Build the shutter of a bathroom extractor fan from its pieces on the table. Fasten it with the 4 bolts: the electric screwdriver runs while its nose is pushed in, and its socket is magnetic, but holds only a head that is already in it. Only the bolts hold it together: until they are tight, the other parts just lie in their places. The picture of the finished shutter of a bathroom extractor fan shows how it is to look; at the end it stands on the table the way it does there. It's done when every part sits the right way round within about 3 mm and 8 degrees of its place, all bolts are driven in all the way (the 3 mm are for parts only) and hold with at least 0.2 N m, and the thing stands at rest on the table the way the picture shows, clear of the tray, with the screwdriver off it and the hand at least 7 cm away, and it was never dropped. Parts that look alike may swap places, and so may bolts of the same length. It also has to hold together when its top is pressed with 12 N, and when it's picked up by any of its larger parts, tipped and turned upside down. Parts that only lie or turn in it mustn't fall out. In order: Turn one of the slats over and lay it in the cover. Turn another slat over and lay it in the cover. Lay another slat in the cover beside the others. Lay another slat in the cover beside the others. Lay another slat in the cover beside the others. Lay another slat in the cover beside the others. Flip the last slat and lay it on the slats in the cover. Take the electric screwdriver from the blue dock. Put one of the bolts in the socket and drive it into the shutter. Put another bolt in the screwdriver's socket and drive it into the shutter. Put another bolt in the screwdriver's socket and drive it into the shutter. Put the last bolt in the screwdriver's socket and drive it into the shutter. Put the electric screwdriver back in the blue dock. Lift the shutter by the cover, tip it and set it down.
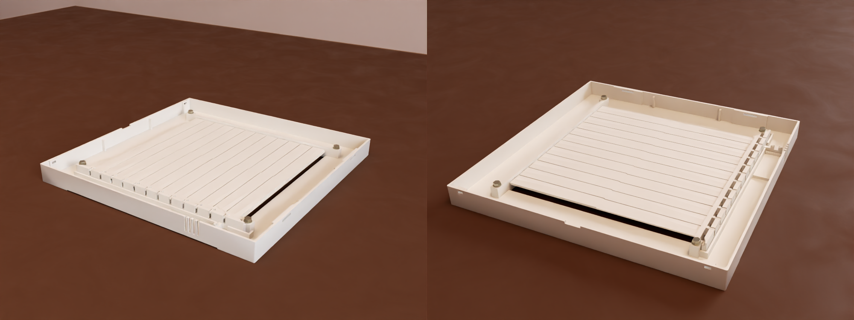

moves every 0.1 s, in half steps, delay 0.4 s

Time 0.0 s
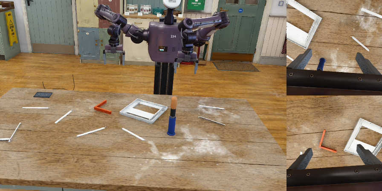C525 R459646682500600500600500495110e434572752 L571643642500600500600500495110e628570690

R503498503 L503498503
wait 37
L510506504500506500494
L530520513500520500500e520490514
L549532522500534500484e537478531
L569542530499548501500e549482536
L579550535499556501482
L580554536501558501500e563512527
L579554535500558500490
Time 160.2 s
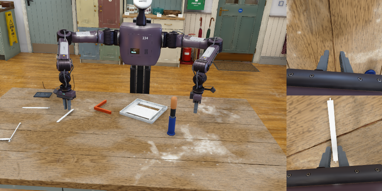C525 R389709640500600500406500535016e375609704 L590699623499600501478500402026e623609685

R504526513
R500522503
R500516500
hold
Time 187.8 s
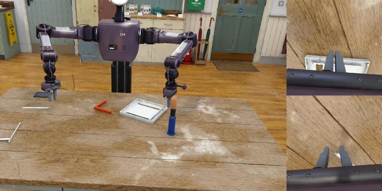C525 R362699647499600500428500430025e339603712 L550699637500600500451501413004e583604697

R455500511499572501500
R455500511500572500500e497500508
R455500511500572500500
R456498510500572500500
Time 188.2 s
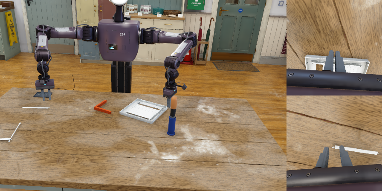C525 R352699649500600500402500479025e337605717 L550699637500600500451501413004e583604697

R455498511500574500500
R456498510499572501500
R456498512500572500500
R456498512500572500500
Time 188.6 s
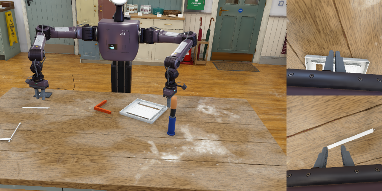C525 R341699651500600500406499535031e335606721 L550699637500600500451501413004e583604697

R457498511501572501500
R458502508500572500500
R457512511500570500500
R467528510499552501500
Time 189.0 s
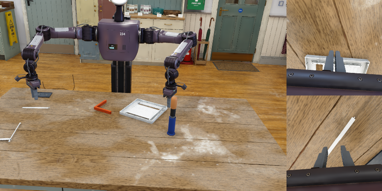C525 R331699654500600500440500580031e334607723 L550699637500600500451501413004e583604697

R484544504499528501500e504504482
R494536503500512500500 Le497504497
Re503502489
Le497506497
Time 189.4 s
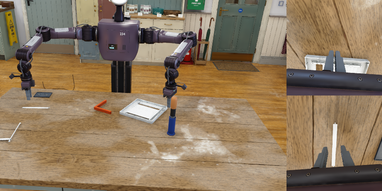C525 R322701655500600501489499599031e334608724 L550699637500600500451501413004e583604697

R503494500e503492492
Le499506496
hold
hold
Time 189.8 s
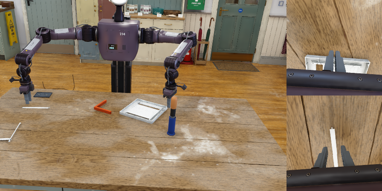C525 R320707655500600501498499600031e335610723 L550699637501600500451501413004e583604697

hold
hold
hold
hold
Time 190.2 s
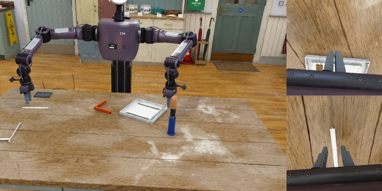C525 R320707656500600501498499600031e335609722 L550699637500600500451501413004e583604697

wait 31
R501500501500500500492
R501514501
R499532501501498501500
R499536501
R500530500499498501500
R499520501497500500496
R500512503
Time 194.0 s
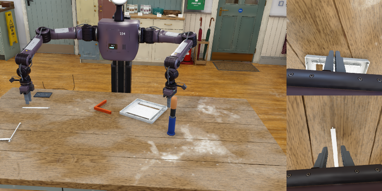C525 R320709655500600501498500600031e335610722 L550699637500600500451501413004e583604697

R501510501
R501510501
hold
hold
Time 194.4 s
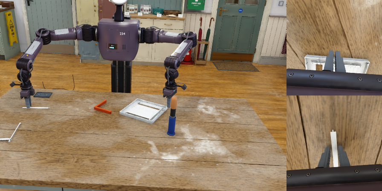C525 R320716655500600501496499600019e336612719 L550699637500600500451501413004e583604697

hold
R501500501501500501492
hold
hold
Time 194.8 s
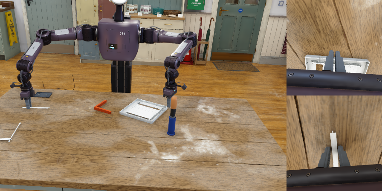C525 R320718655500600500497500600019e336613719 L550699637500600500451501413004e583604697

hold
R501500504500500500495
hold
R501500504500498500495
hold
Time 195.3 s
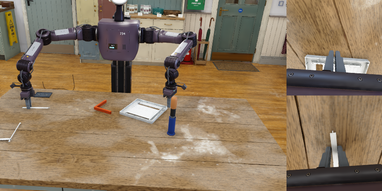C525 R320718655499600500497500600013e336613719 L550699637500600500451501413004e583604697

hold
hold
hold
hold
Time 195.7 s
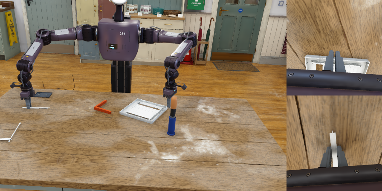C525 R320718655499600500496500600012e336612719 L550699637500600500451501413004e583604697

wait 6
R501486504
R503462503
R500442500
R500432503
R500438503
R501452501
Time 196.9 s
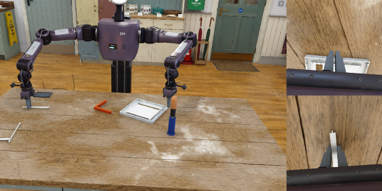C525 R320716655499600500496500600012e336612720 L550699637500600500451501413004e583604697

R501472501
R501488501
hold
R501498501
